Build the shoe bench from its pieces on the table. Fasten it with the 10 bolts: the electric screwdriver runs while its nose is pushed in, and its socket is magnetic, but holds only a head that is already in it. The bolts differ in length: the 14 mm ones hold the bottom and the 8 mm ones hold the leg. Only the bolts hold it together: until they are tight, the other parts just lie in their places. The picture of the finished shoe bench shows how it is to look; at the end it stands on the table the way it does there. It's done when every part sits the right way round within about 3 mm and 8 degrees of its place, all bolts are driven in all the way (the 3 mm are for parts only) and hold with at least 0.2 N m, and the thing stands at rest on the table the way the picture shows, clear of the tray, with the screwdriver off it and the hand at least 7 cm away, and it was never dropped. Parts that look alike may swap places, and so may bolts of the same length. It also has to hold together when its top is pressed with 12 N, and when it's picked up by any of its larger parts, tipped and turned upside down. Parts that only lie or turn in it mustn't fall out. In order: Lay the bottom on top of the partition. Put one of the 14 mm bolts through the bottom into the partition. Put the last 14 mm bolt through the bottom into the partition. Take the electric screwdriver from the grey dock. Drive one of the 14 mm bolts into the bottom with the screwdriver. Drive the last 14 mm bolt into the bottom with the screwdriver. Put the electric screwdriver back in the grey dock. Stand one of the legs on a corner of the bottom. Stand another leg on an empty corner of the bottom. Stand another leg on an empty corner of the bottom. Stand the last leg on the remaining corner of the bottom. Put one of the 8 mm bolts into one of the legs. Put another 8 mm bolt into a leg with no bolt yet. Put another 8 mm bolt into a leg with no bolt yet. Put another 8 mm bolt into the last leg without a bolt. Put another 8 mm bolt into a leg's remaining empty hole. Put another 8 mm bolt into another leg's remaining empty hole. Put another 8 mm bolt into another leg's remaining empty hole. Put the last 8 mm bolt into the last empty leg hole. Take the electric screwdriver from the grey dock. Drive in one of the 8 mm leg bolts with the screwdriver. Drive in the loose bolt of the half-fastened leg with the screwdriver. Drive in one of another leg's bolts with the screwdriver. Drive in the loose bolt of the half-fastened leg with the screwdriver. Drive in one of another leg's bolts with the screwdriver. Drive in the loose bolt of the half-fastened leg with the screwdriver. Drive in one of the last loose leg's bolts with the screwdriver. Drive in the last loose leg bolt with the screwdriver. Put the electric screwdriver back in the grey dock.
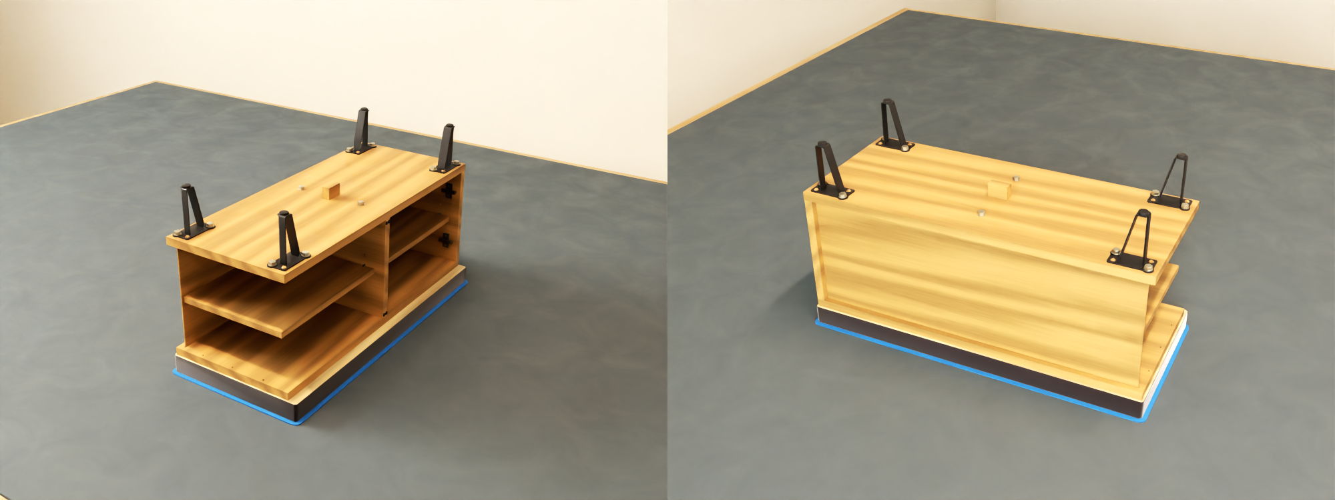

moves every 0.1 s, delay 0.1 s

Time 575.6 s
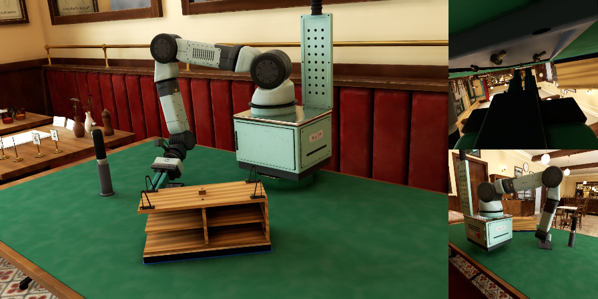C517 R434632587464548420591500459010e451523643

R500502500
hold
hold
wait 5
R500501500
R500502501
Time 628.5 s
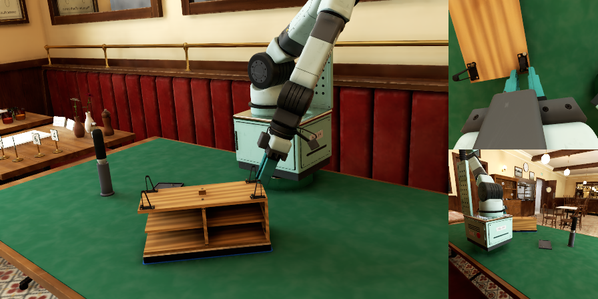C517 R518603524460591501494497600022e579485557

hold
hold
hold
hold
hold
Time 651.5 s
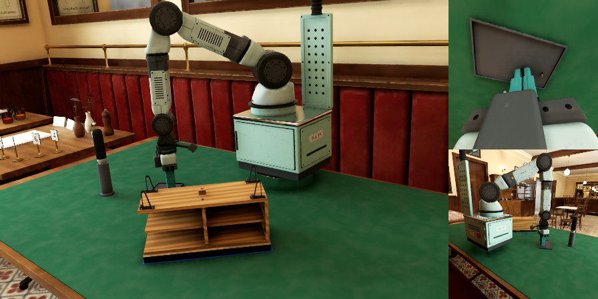C517 R446635604500600500477500597006e458495606

R495494493500487500500
R493498491500484500500
R493500491500484500500
R494504492500486500500
R495508492500488500500
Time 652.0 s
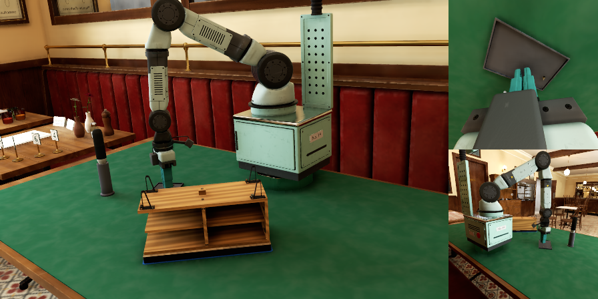C517 R443633600500600500454500589006e459495603

R497509495500492500500
R499508498
R500505500
R500502500
hold
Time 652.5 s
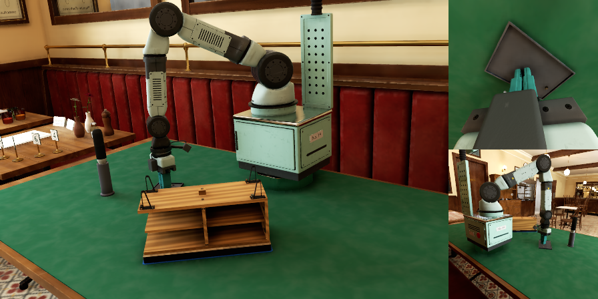C517 R442637598500600500446500584006e457498602

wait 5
R500500500500500500508
hold
hold
hold
hold
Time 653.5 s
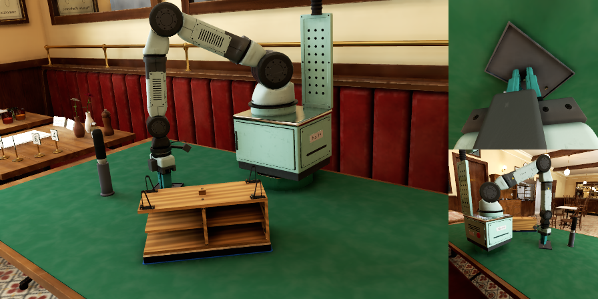C517 R442637598500600500446500584014e457498602

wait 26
R500499500500500499500
R500494500501500497500
R501491500504500492500
R503492501508500483500
R505495501511500476500
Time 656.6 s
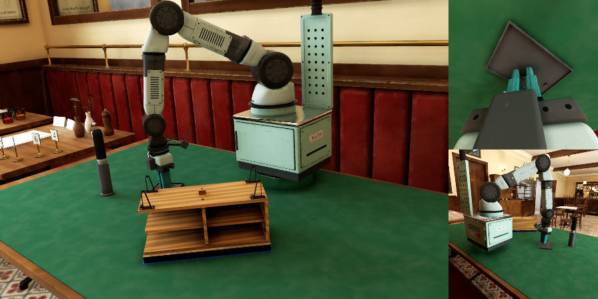C517 R442634598513599506446502584014e458498598

R506496502513500473500
R505495502515500472500
R504494502516500472500
R504493501516499473500
R503493502517499473500
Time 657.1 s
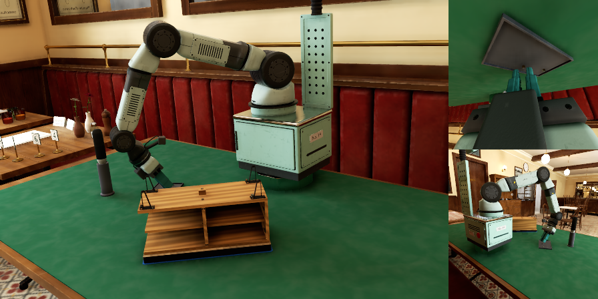C517 R445631599556576533447503585014e453516586

R502493502515499476514
R502495501512499481500
R502496501509499487500
R501498501505500494500
R501500501501500498500
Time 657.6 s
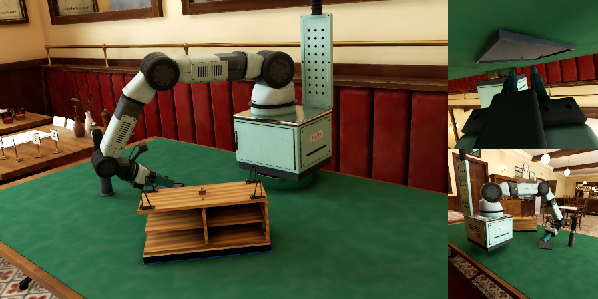C517 R445628600574549547447500585028e451535582

hold
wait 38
R500500500500500500482
R500501500
R500502501
R500504501
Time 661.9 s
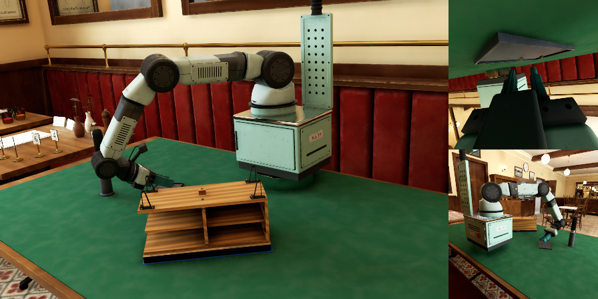C517 R445629600574549547447500585014e451535582

R501504501
R501505501
R501505501
R500505501
R500505500
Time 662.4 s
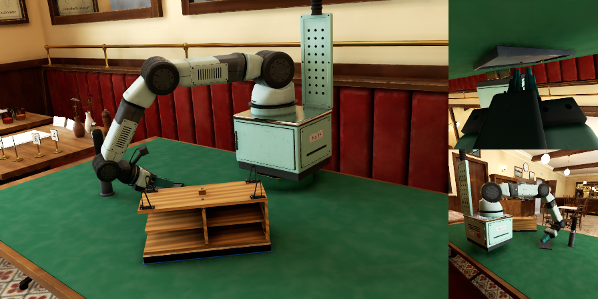C517 R446631601574549547447500585010e451537582

R500505500
R500505499
hold
R500501500
hold
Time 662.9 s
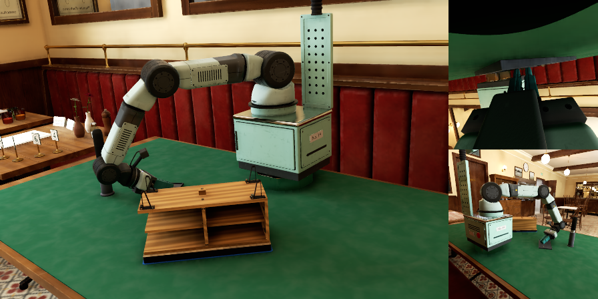C517 R446633601574549547447500585010e451539582

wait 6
R500501500
R500503500
R500503500
R500503500
R500500500
hold
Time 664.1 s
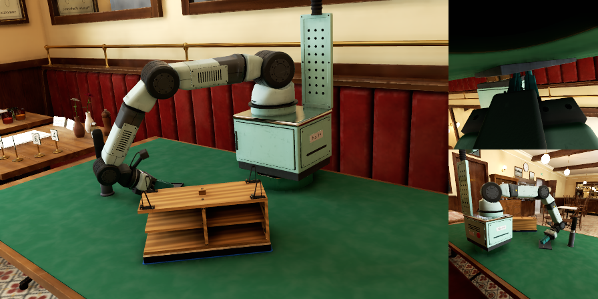C517 R446634601574548547447500585010e450540582

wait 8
R500500500500500500497
hold
hold
R500500500500500500497
hold
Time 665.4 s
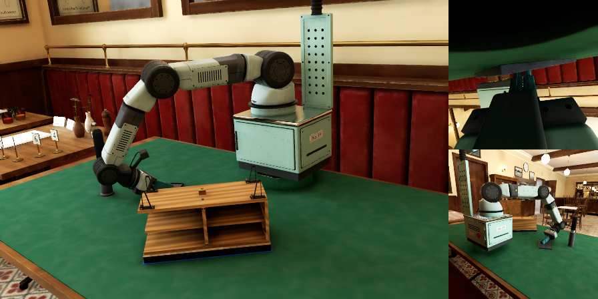C517 R446634601574549547447500585006e450540582

hold
R500500500500500500497
hold
hold
R500500500500500500504
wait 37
R499499499
R499491498499499500500
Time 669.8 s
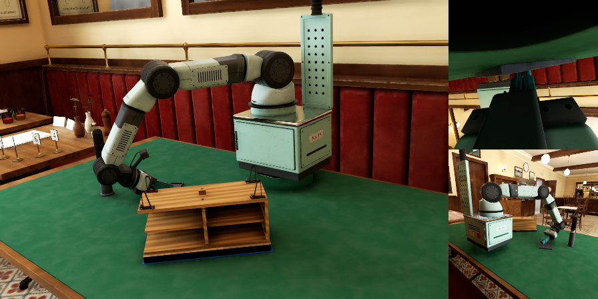C517 R446634601574549547447500585006e450540582

R497483494496497501500
R490477482488491502500
R484475469480486503500
R481474460476482504500
R483475458475481505500
